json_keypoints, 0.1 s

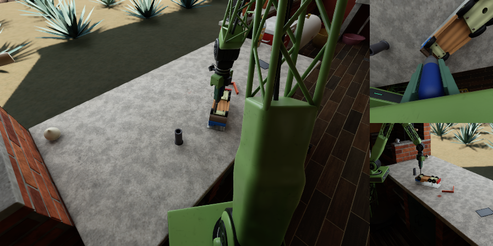R 646 -77 203, -4 -1 -100, 61 -79 -2, 32. Base. Head -8 48. Camera 17 184 740, 66 -9 -74, -14 -99 0
{"arm": {"points": [651.1, -76.1, 322.8, 630.1, -56.0, 203.5, 661.8, -97.5, 202.3]}, "base": [0.0, 0.0, 0.000], "head": [-0.138, 0.838]}

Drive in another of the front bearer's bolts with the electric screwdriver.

{"arm": {"points": [650.9, -75.8, 317.9, 641.3, -69.8, 198.0, 653.5, -85.7, 197.9]}, "head": [-0.136, 0.838]}
